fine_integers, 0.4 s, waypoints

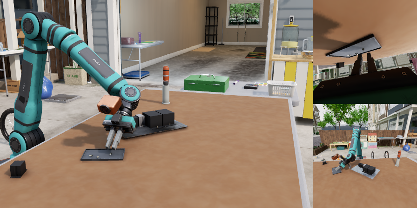R 667 -331 35, -4 -79 -61, 100 -5 0, 14. Camera 1116 -1372 475, -25 94 -25, 97 26 0
66747,-33100,3472,17232,16424,-8431,1379

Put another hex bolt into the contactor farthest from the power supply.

66700,-33184,1918,16884,16109,-8734,1379
